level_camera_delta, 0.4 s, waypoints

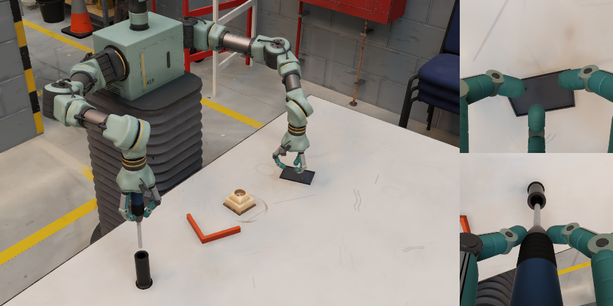R -222 944 1115, -1 100 -3, -100 -1 6, 24, tips 0 -19 145, 17 11 145, -18 11 145. L 237 1129 1582, 0 100 1, -100 0 6, 34, tips 0 32 137, 18 -11 133, -18 -10 133. Base. Camera 1204, 1 56 83, 100 -2 0

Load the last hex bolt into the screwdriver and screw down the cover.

R500499500500500500485t499516492i473488483m529485480 L541520525500560500482t500488496i494503500m506503500 B500500500
